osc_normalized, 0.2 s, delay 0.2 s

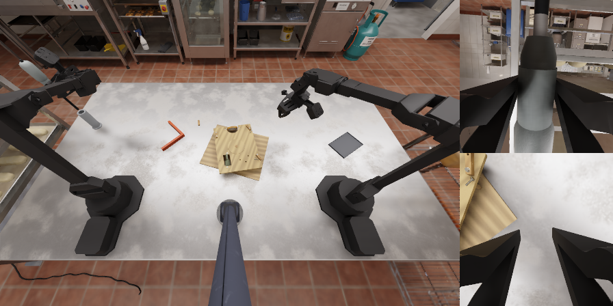R 399 -239 904, 13 12 -98, 64 -77 0, 30. L 452 729 1015, 0 99 -17, -100 0 -1, 29. Head 0 60. Camera -93 0 1412, 50 0 -87, 0 -100 0

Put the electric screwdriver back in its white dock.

[0.000, 0.000, 0.000, 0.000, 0.000, 0.000, 0.09, -0.001, 0.000, -0.091, 0.004, -0.006, 0.006, 0.42, 0.000, 0.000]
